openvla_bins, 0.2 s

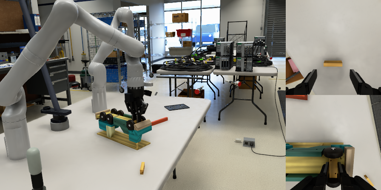R -29 101 1172, 2 97 22, 72 14 -68, 22. L -60 -44 2039, 4 97 23, -76 18 -62, 77. Camera 509, -4 -97 -24

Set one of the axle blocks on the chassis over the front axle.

128 128 128 128 128 128 98 128 128 128 128 128 128 229
